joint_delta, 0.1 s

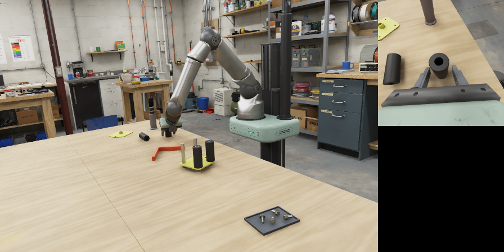R joints -10 41 -14 114 -52 47 -38, 477 -169 24, -12 -70 -71, -98 17 0, 54. Torso joints 430. Base. Camera 1100 1181 426, -47 -85 -24, -86 50 -7

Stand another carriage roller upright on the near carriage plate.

R501502499501498496502500 B500500500
